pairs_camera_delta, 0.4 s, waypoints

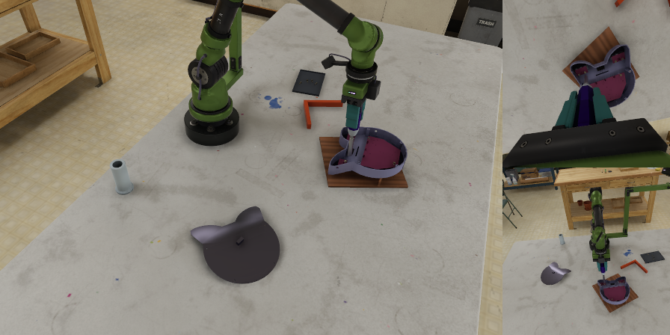R 261 -123 1016, 7 71 70, 51 -63 59, 28. Camera 811, 1 -71 -70

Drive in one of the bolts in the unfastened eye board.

position x=-31 y=+2 z=+7 rotation rx=-0.4 ry=+7.0 rz=-7.1 grip=-28
